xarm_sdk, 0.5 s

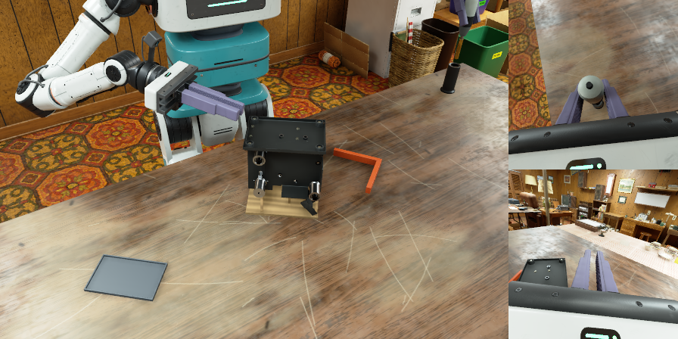R 499 -108 315, 70 70 -16, 70 -71 0, 12. L 174 771 248, 59 0 -81, 0 -100 0, 37. Base. Camera 1245 -359 798, -73 28 -63, 37 93 -1
right.set_servo_cartesian([499.4, -108.3, 315.1, -178.8, -81.0, 43.6])
right.set_gripper_position(78)
left.set_servo_cartesian([173.7, 770.7, 248.4, 179.9, -35.9, 0.0])
left.set_gripper_position(244)
base.move(0.0, 0.0, 0.0)

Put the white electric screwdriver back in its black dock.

right.set_servo_cartesian([499.3, -108.6, 315.1, -178.7, -81.1, 43.6])
left.set_servo_cartesian([174.8, 770.9, 220.2, 180.1, -35.4, -0.1])
left.set_gripper_position(178)
base.move(-0.2, 0.0, 0.0)
